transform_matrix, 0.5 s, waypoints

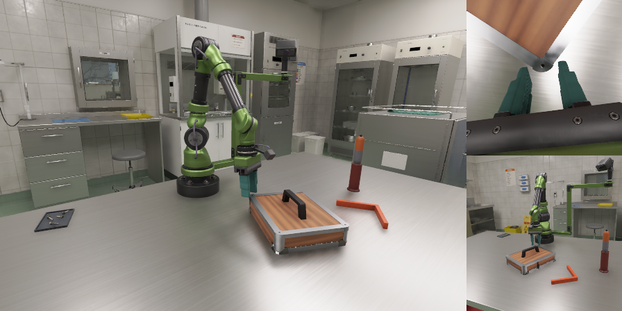R 255 45 68, 8 3 -100, 33 -94 0, 38. Camera 826 -476 386, -76 60 -25, 62 79 1
matrix: 0.942 0.328 0.079 0.255 0.326 -0.945 0.027 0.045 0.084 0.000 -0.996 0.068; gripper: 0.038

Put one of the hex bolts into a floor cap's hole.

matrix: 0.786 0.618 -0.016 0.241 0.617 -0.786 -0.023 -0.010 -0.027 0.009 -1.000 0.103; gripper: 0.013
